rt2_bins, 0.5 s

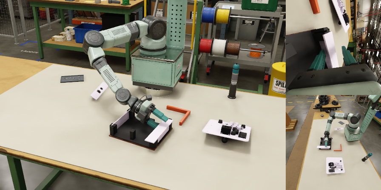R 459 173 63, 13 91 -40, 6 40 91, 54. Camera 1645 509 829, -84 -31 -45, -34 94 0

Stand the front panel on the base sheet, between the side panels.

0 128 128 127 128 128 128 255
